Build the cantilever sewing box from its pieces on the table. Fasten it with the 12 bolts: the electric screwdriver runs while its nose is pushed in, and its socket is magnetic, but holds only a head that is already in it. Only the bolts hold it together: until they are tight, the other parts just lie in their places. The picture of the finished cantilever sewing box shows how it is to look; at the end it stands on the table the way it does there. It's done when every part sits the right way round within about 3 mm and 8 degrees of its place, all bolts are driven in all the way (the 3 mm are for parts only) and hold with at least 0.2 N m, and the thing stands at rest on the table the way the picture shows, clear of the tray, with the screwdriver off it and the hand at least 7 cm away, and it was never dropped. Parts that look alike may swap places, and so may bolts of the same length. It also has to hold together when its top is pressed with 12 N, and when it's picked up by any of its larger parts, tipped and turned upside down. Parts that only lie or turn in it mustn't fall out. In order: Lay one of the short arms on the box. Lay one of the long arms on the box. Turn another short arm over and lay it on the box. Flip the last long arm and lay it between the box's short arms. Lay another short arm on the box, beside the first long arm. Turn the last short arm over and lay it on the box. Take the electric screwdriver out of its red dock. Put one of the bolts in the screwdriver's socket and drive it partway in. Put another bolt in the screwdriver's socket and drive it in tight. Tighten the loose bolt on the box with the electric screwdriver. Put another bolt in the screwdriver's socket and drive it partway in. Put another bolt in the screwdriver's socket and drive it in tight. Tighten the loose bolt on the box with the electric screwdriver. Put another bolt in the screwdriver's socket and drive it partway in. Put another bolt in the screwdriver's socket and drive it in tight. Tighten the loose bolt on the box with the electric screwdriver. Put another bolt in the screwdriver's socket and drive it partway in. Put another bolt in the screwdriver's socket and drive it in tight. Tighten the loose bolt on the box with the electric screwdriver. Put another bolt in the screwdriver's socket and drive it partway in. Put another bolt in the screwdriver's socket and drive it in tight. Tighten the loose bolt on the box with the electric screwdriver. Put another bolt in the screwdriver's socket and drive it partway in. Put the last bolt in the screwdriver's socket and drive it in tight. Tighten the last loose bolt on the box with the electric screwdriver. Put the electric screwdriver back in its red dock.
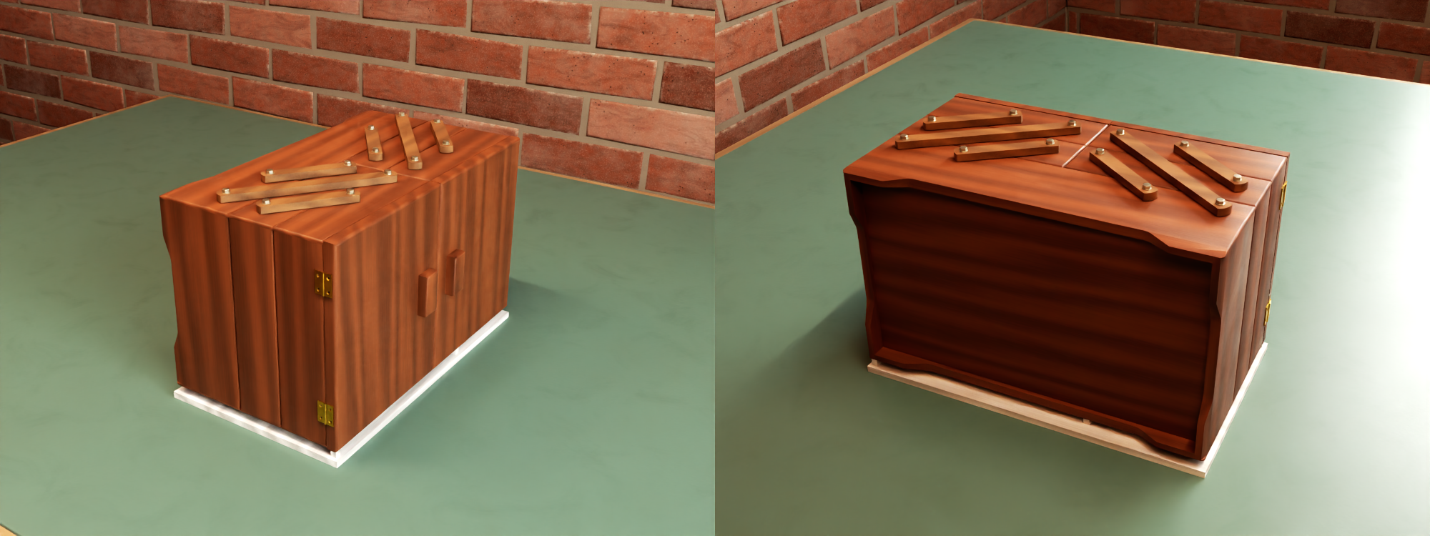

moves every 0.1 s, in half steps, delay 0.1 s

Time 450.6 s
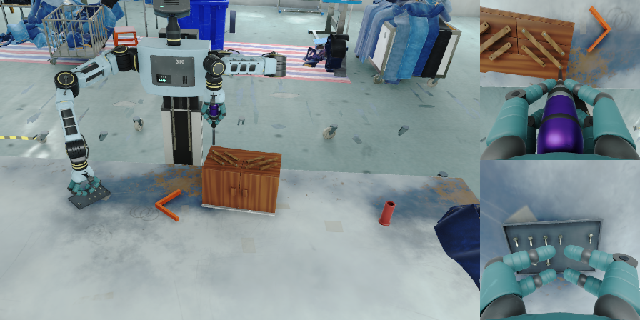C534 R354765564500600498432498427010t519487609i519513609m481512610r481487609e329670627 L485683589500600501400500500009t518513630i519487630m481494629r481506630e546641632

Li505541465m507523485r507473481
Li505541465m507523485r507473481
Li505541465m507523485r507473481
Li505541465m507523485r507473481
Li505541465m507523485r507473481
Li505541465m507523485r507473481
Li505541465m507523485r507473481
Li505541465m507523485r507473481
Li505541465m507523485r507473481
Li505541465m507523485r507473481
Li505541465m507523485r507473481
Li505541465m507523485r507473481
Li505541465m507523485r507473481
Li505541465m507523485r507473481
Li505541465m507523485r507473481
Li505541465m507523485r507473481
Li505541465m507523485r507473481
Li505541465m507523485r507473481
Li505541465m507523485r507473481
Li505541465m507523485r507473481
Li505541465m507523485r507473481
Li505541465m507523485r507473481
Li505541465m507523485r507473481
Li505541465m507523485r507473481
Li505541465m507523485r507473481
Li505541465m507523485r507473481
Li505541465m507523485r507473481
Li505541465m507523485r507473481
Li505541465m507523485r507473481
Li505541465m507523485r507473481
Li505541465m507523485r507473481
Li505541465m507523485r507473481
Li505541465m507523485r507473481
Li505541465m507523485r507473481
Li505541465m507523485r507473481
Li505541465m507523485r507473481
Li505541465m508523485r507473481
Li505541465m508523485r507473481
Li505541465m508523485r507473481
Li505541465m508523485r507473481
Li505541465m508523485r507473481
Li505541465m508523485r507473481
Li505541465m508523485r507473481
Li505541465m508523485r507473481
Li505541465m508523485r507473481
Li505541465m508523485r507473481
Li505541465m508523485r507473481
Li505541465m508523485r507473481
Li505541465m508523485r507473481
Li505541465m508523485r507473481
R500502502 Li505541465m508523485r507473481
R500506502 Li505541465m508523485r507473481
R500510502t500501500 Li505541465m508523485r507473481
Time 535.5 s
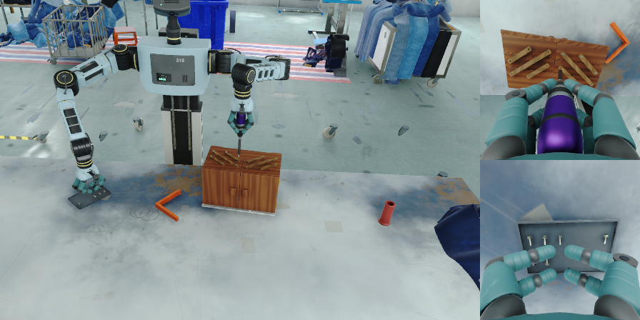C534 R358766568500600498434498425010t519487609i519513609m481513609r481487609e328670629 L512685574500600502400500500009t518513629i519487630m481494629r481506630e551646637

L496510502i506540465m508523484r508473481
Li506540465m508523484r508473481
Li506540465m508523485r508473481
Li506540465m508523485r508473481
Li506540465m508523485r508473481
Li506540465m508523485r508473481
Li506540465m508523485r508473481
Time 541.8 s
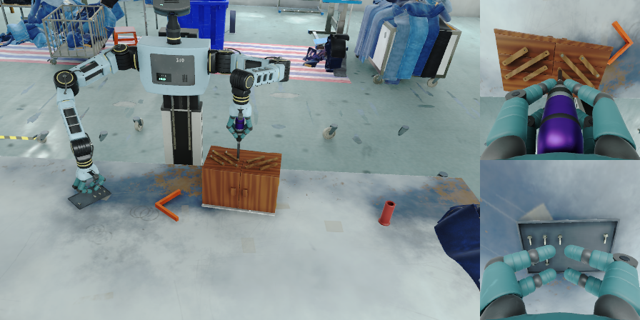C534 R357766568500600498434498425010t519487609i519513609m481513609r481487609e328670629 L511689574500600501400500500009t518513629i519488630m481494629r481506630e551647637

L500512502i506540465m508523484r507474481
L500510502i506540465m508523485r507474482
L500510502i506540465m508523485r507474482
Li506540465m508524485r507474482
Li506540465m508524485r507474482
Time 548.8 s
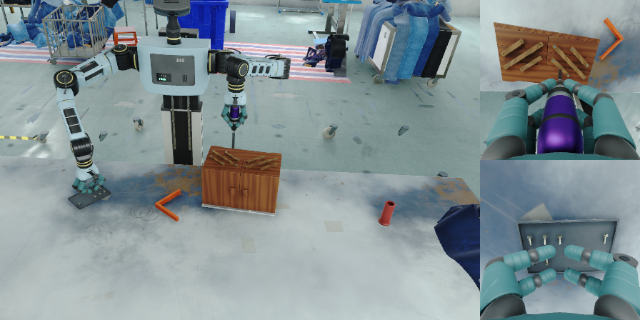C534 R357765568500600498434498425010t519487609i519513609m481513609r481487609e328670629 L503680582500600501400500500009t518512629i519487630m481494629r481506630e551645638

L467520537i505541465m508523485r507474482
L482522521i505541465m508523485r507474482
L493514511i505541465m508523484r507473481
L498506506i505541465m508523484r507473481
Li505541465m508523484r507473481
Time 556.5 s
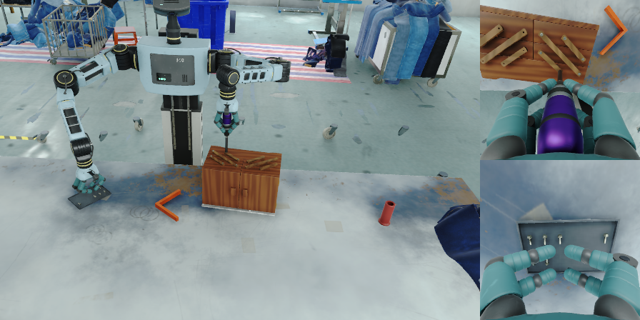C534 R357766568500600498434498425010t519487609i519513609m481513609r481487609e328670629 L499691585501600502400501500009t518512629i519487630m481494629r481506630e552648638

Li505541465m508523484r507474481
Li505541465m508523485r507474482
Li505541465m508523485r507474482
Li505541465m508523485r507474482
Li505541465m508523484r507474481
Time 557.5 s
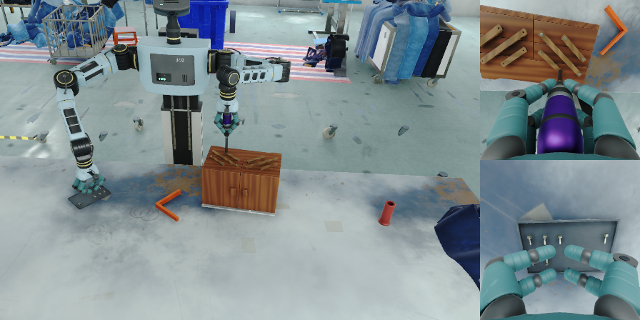C534 R357766568500600498434498425010t519487609i519513609m481513609r481487609e328670629 L499691585500600502400500500009t518512629i519487630m481494629r481506630e552648638

Li505541465m508523484r507474481
Li505541465m508523485r507474482
Li505541465m508523485r507474482
Li505541465m508523485r507474482
Li505541465m508523484r507474481
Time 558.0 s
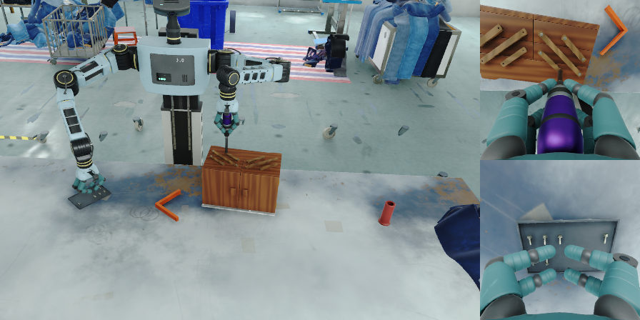C534 R357766568500600498434498425010t519487609i519513609m481513609r481487609e328670629 L499691585500600502400500500009t518512629i519487630m481494629r481506630e552648638

Li505541465m508523484r507474481
Li505541465m508523485r507474482
Li505541465m508523485r507473481
Li505541465m508523485r507473481
Li505541465m508523485r507473481
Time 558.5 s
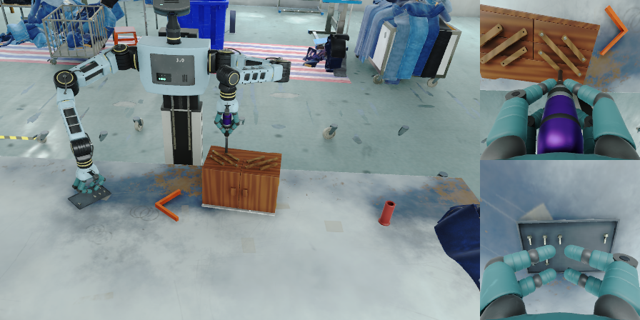C534 R357766568500600498434498425010t519487609i519513609m481513609r481487609e328670629 L499691585500600502400500500009t518512629i519487630m481494629r481506630e552648638

Li506541465m508523485r507473481
Li506541465m508523485r507473481
Li506541465m508523485r507473481
Li506541465m508523485r507473481
Li506541465m508523485r507473481
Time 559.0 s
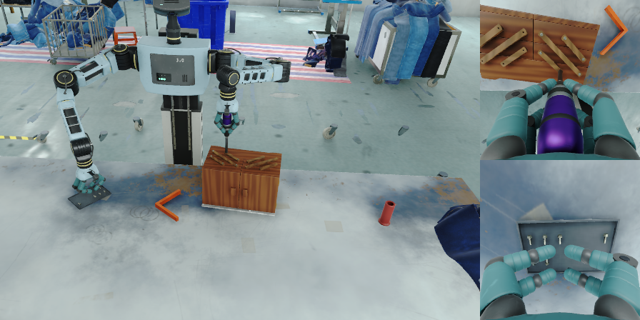C534 R357766568500600498434498425010t519487609i519513609m481513609r481487609e328670629 L499691585500600502400500500009t518512629i519487630m481494629r481506630e552648638

Li506541465m508523485r507473481
Li506541465m508523485r507473481
Li506541465m508523485r507473481
L500502502i506541465m508523485r507473481
L500494502i506541465m508523485r507473481
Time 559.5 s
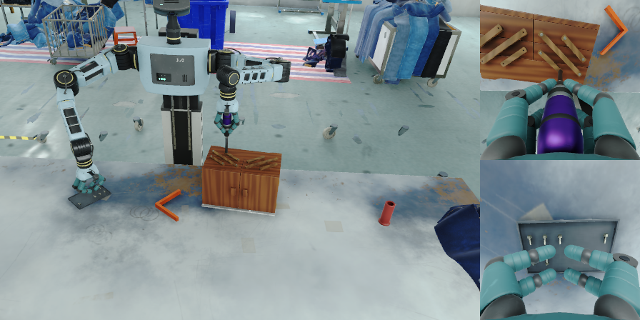C534 R357766568500600498434498425010t519487609i519513609m481513609r481487609e328670629 L499691585500600502400500500009t518512629i519487630m481494629r481506630e552648638

L500484502i506541465m508523485r507473481
L502472506i506541465m508523485r507473481
L501462508i506541465m508523485r507473481
L501456512i506541465m508523485r507473481
L501464510i506541465m508523485r507473481
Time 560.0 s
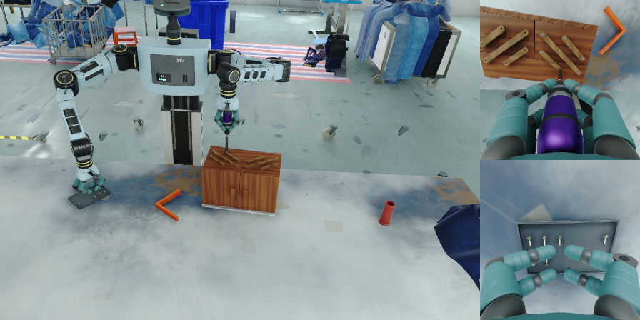C534 R358766568500600498434498425010t519487609i519513609m481513609r481487609e328670629 L499687586500600502400500500009t518512629i519487630m481494629r481506630e552647638

Li506541465m508523485r507473481
L500490504i506541465m508523485r507473481
Li506541465m508523485r507473481
Li506541465m508523485r507473481
Li506541465m508523485r507473481
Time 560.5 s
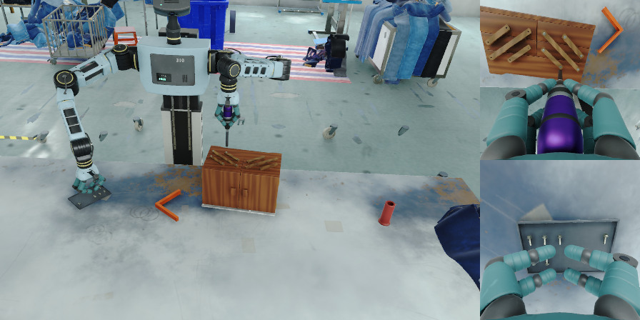C534 R358766568500600498434498425010t519487609i519513609m481513609r481487609e328670629 L499683587500600502400500500009t518512629i519487630m481494629r481506630e552646638

Li506541465m508523485r507473481
Li506541465m508523485r507473481
Li506541465m508523485r507473481
Li506541465m508523485r507473481
Li506541465m508523485r507473481
Li506541465m508523485r507473481
Li506541465m508523485r507473481
Li506541465m508523485r507473481
Li506541465m508523485r507473481
Li506541465m508523485r507473481
Li506541465m508523485r507473481
Li506541465m508523485r507473481
Li506541465m508523485r507473481
Li506541465m508523485r507473481
Li506541465m508523485r507473481
Li506541465m508523485r507473481
Li506541465m508523485r507473481
Li506541465m508523485r507473481
Li506541465m508523485r507473481
Li506541465m508523485r507473481
Li506541465m508523485r507473481
Li506541465m508523485r507473481
Li506541465m508523485r507473481
Li506541465m508523485r507473481
Li506541465m508523485r507473481
Li506541465m508523485r507473481
Li506541465m508523485r507473481
Li506541465m508523485r507473481
Li506541465m508523485r507473481
Li506541465m508523485r507473481
Li506541465m508523485r507473481
Li506541465m508523485r507473481
Li506541465m508523485r507473481
Li506541465m508523485r507473481
Li506541465m508523485r507473481
Li506541465m508523485r507473481
Li506541465m508523485r507473481
Li506541465m508523485r507473481
Li506541465m508523485r507473481
Li506541465m508523485r507473481
Li506541465m508523485r507473481
Li506541465m508523485r507473481
Li506541465m508523485r507473481
Li506541465m508523485r507473481
Li506541465m508523485r508473481
R500500502m500499500 Li506541465m508523485r508473481
R500506502 Li506541465m508523485r508473481
R500510502500498500500i500499500r500501500 Li506541465m508523485r508473481
R500512502 Li506541465m508523485r508473481
R500514502 Li506541465m508523485r508473481
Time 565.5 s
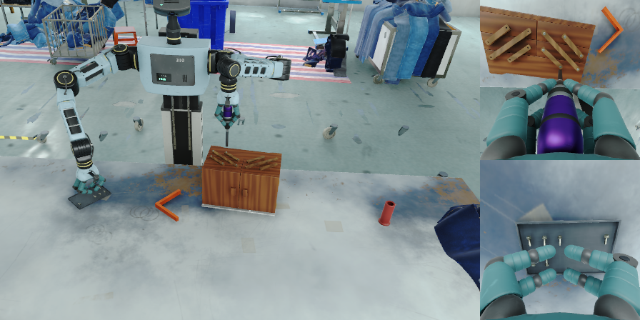C534 R358767568500600498434498425009t519487609i519513609m481512609r481487609e328670629 L499683587500600502400500500009t518512629i519487630m481494629r481506630e552646638

R500514502500498500500 Li506541465m508523485r508473481
R500514502 Li506541465m508523485r508473481
R500512502 Li506541465m508523485r508473481
R500510502 Li506541465m508523485r508473481
R500510504 Li506541465m508523485r508473481
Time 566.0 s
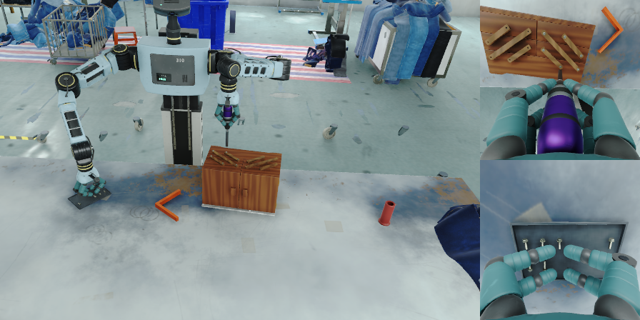C534 R358770568500600498435499424009t519487609i519512609m481512609r481488609e330672628 L499683587500600502400500500009t518512629i519487630m481494629r481506630e552646638

R500508504 Li506541465m508523485r508473481
R500508502 Li506541465m508523485r508473481
R500506502 Li506541465m508523485r508473481
R500506502 Li506541465m508523485r508473481
R500498502 Li506541465m508523485r508473481
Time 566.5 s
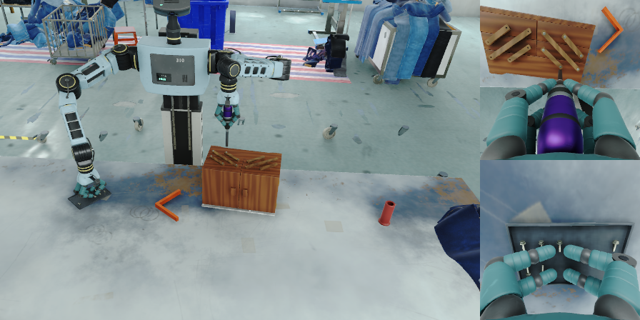C534 R357772568500600498435498424009t519487609i519512609m481512609r481488609e330673628 L499683587500600502400500500009t518512629i519487630m481494629r481506630e552646638

Li506541465m508523485r508473481
Li506541465m508523485r508473481
Li506541465m508523485r508473481
Li506541465m508523485r508473481
Li506541465m508523485r508473481
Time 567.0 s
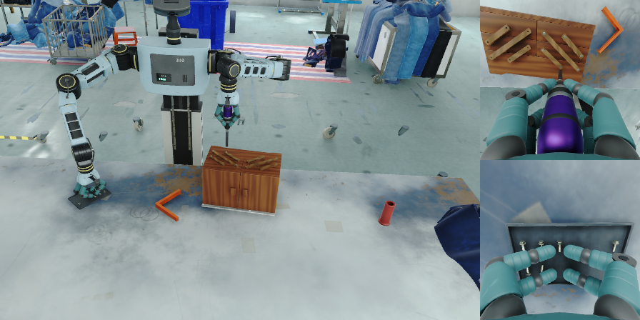C534 R357771568500600498435498424009t519487609i519512609m481512609r481488609e330673628 L499683587500600502400500500009t518512629i519487630m481494629r481506630e552646638

Li506541465m508523485r508473481
R500500502 Li506541465m508523485r508473481
R500506502 Li506541465m508523485r508473481
R500512502t500505500i500495500m500495500r500505500 Li506541465m508523485r508473481
Li506541465m508523485r508473481
Rt500505500i500495500m500496501r500504501 Li506541465m508523485r508473481
Rt500505500i500495500m500496501r500504501 Li506541465m508523485r508473481
Rt500501500i500499500m500500501r500500501 Li506541465m508523485r508473481
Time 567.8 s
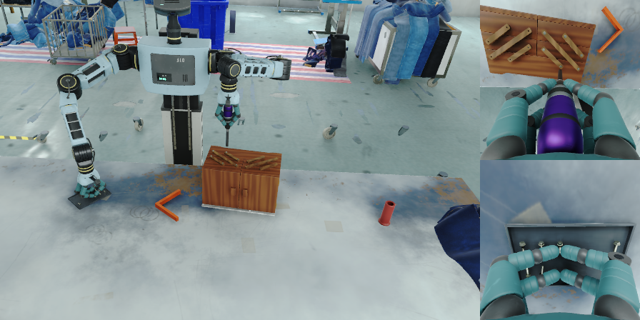C534 R358772568500600498435498424000t519493609i519507609m481507608r481493608e331673627 L499683587500600502400500500009t518512629i519487630m481494629r481506630e552646638

Rt500502499i500497498m500497499r500503499 Li506541465m508523485r508473481
R498508504i500497498 Li506541465m508523485r508473481
R498506504m500497499r500503499 Li506541465m508523485r508473481
R498504504 Li506541465m508523485r508473481
Rt500501499 Li506541465m508523485r508473481
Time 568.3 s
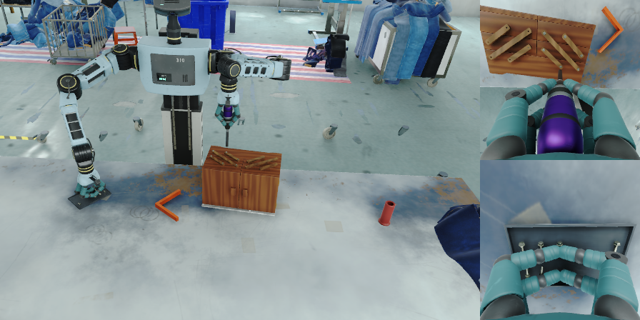C534 R358772568500600498435498424000t519494608i519505608m481506607r481494607e331673628 L499683587500600502400500500009t518512629i519487630m481494629r481506630e552646638

R498502504 Li506541465m508523485r508473481
Li506541465m508523485r508473481
R500500504 Li506541465m508523485r508473481
Rr500503499 Li506541465m508523485r508473481
R500498502m500496499r500504499 Li506541465m508523485r508473481
Rt500502499i500497498m500496498r500504498 Li506541465m508523485r508473481
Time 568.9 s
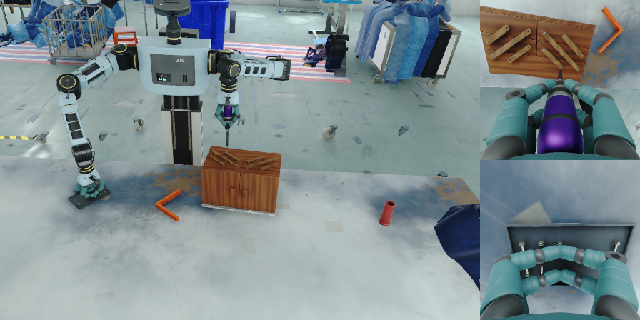C534 R358772568500600498435498424000t519495608i519505608m481506608r481494608e330673628 L499683587500600502400500500009t518512629i519487630m481494629r481506630e552646638

R500496504m500495497r500505497 Li506541465m508523485r508473481
Rt500503499i500496498 Li506541465m508523485r508473481
R500496502 Li506541465m508523485r508473481
R498496502i500496497 Li506541465m508523485r508473481
R498494502t500503498i500495497m500494497 Li506541465m508523485r508473481
